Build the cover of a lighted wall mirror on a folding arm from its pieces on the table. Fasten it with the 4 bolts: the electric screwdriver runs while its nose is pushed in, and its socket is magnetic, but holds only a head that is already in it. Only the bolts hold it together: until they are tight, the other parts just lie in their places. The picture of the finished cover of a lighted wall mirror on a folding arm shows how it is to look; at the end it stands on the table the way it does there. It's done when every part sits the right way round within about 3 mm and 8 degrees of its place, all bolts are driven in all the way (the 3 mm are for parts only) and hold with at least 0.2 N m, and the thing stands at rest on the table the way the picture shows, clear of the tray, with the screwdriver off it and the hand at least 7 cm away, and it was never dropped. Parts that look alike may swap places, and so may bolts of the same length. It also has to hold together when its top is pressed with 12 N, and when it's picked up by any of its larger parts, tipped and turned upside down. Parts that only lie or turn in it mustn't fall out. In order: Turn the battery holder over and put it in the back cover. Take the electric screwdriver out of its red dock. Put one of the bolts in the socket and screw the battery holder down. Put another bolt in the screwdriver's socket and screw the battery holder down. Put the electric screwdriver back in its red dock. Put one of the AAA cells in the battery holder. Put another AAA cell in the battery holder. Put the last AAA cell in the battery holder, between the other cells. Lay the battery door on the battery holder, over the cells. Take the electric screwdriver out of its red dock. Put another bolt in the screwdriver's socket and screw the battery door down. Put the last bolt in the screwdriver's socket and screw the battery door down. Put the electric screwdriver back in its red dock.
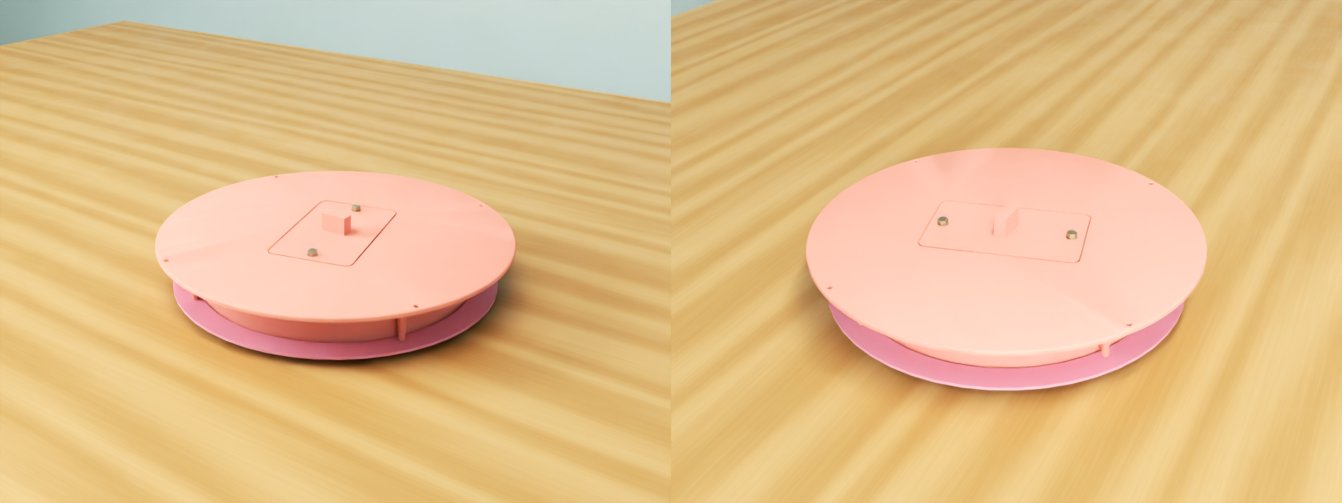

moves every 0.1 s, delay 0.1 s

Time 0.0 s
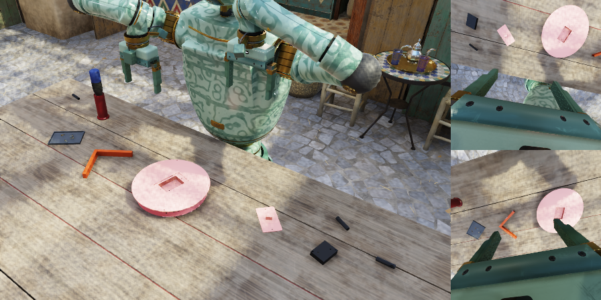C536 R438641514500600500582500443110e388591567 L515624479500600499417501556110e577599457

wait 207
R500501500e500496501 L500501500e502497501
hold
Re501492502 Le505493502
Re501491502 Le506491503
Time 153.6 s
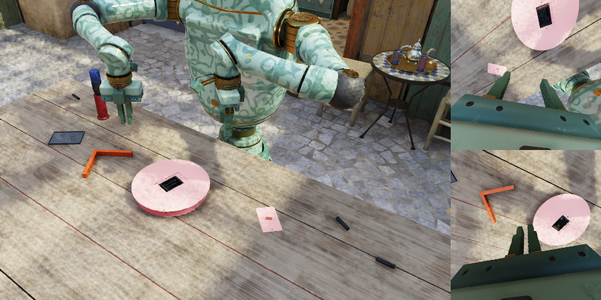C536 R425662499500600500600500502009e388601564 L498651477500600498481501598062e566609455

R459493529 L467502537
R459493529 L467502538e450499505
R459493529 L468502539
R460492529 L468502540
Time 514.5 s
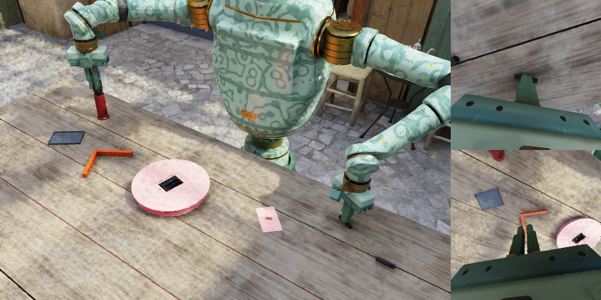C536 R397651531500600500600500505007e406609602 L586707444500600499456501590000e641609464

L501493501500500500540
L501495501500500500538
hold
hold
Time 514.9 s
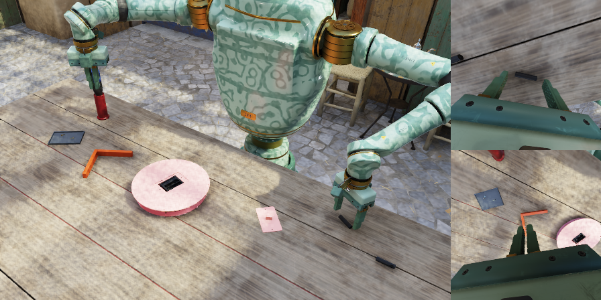C536 R397651531500600500600500505007e406609602 L586705444500600499456501590078e642608465

hold
hold
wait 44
L500500500499500503500
L501500501497500508500
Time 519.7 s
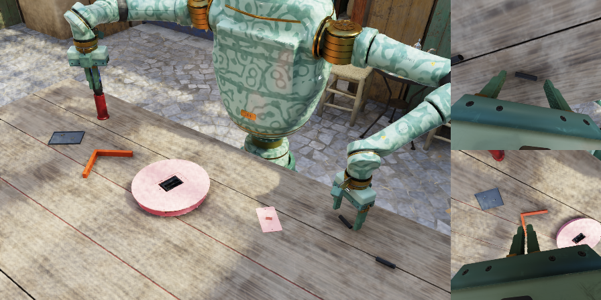C536 R396651531500600500600500505007e406609602 L586705444500600499456501590078e642608465

L503499502493500514500
L504499503489500521500
L504498503489500522500e521490535
L504498501491500518500
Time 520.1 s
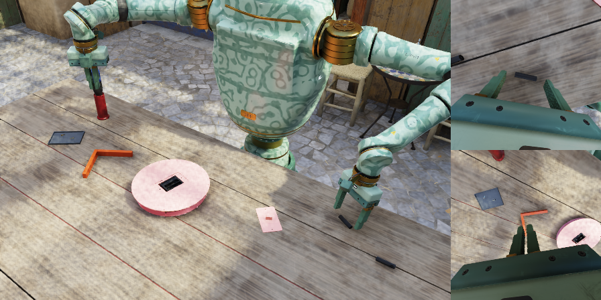C536 R397651531500600500600500505007e406609602 L587704445476596487455501590078e651605479

L503499501495500511500e506492512
L501499501498500505500
L500499500
hold
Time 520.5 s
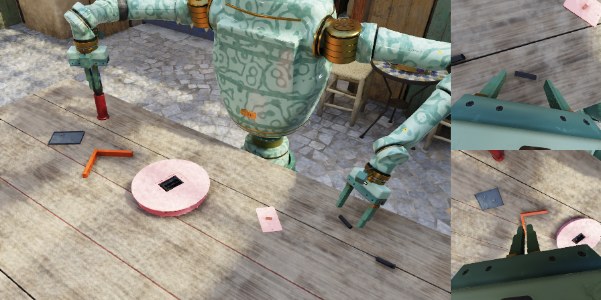C536 R397651531500600500600500505007e406609602 L588704445464591481456500590078e652603482

hold
hold
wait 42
L499502500500500500483
L498506499
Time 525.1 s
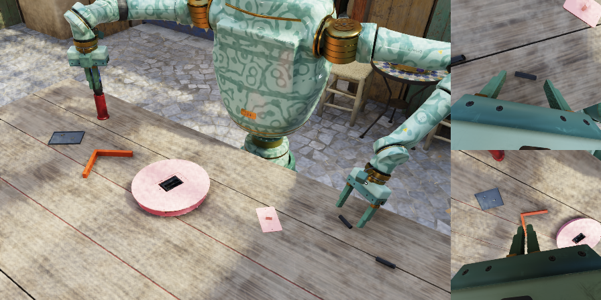C536 R397651531500600500600500505007e406609602 L588704445463591481456501590078e652603482

L497508499500500500486
L497508499
L497505499e495500491
Re499502500
